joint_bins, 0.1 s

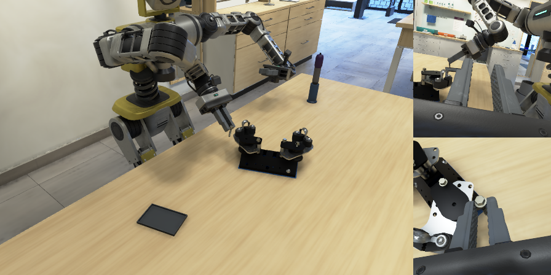R joints 107 8 -122 131 -132 92 138, 391 -55 139, 74 -12 -66, -14 -99 2, 13. L joints 42 87 -82 92 11 95 -132, 299 312 204, 0 -96 26, -100 -1 -4, 24. Torso joints 365. Base. Camera 919 -796 638, -55 66 -51, 77 64 0

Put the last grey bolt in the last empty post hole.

127 115 127 124 125 136 128 0 128 128 128 128 128 128 128 55 128 128 128 128
